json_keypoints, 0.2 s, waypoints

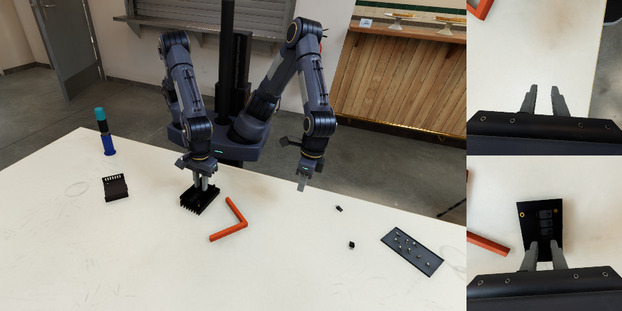R 455 104 816, 0 2 -100, -17 -98 -2, 22. L 384 435 875, 0 0 -100, -99 13 0, 24. Base. Camera 1065 396 1420, -78 -24 -57, -33 94 6
{"right": {"points": [455.8, 101.1, 936.4, 459.1, 124.8, 816.9, 451.8, 83.4, 815.9]}, "left": {"points": [383.7, 435.2, 995.0, 361.5, 437.6, 875.0, 405.5, 432.0, 875.0]}, "base": [0.0, 0.0, 0.000]}

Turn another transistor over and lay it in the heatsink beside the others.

{"right": {"points": [452.1, 41.2, 971.9, 454.3, 97.2, 863.0, 447.4, 51.4, 850.0]}, "left": {"points": [348.9, 519.5, 970.1, 328.4, 527.8, 850.1, 369.6, 511.3, 850.1]}}
